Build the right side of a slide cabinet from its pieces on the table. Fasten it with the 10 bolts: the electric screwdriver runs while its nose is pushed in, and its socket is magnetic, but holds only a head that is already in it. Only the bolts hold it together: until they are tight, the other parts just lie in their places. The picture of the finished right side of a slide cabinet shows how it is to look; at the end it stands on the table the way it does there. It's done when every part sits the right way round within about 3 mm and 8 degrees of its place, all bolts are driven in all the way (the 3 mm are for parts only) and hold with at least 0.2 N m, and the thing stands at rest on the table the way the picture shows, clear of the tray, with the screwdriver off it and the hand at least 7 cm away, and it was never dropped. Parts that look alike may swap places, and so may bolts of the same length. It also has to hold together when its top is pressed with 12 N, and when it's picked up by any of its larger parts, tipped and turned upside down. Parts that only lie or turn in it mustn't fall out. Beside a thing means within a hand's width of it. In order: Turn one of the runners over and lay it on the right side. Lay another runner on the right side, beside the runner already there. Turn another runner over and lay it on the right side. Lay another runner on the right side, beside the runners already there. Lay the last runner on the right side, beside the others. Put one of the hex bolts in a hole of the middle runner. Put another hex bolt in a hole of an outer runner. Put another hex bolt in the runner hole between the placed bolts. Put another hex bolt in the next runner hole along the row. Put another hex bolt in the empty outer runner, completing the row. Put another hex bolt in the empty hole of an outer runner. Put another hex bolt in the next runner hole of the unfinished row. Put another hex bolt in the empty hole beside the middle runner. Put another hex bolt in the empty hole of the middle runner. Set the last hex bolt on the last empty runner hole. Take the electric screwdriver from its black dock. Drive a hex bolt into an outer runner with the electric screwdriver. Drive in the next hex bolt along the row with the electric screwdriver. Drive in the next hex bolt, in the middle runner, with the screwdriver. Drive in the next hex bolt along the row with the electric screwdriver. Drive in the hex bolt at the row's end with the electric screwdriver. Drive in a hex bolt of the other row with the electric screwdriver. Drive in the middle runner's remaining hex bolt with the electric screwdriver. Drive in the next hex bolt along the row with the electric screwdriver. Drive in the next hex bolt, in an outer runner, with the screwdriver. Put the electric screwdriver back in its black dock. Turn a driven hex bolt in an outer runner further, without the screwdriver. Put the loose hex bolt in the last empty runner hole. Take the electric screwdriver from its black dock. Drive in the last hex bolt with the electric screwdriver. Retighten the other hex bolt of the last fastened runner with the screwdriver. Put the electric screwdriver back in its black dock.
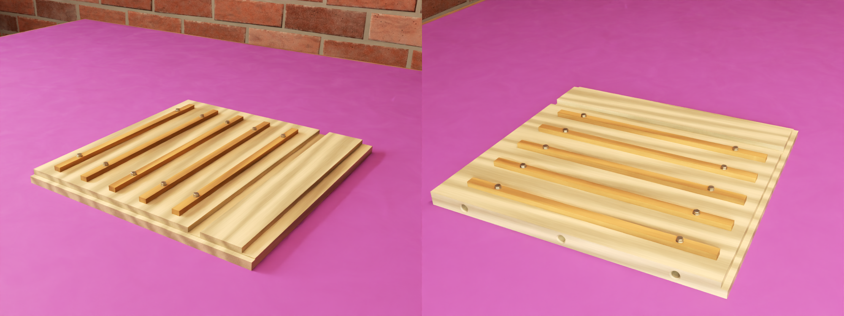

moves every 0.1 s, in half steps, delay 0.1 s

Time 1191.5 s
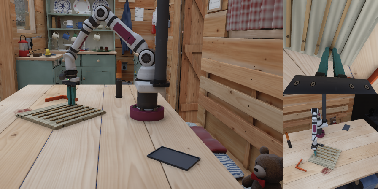C512 R408589587500600500407500538011

hold
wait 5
R500500500500500500489
hold
hold
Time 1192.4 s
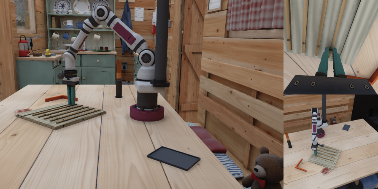C512 R408589586500600500410500543011

hold
hold
hold
hold
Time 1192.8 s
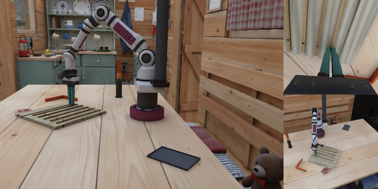C512 R408588587499600500410500543005

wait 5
R500500500499478498500
R500500500499446498500
R500500500500426500500
R500500500500420500500
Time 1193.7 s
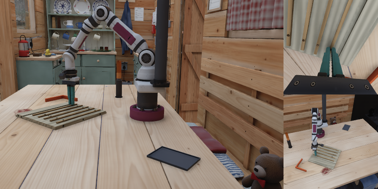C512 R408588587500600499404500527005

R500500500500420500500
R500500500500420500500
R500500500500422500500
R500500500500422500500
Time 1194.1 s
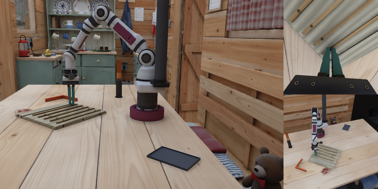C512 R409588587500600499405500470005

R500500500500420500500
R500500500500420500500
R500502500500420500500
R500502500500422500500
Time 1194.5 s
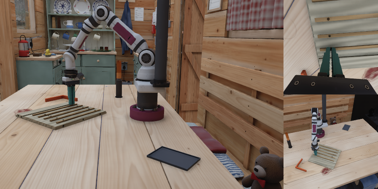C512 R409588587501600499436500423005

R500500500500420500500
R499500498500420500500
R497500499500420500500
R498500501500422500500
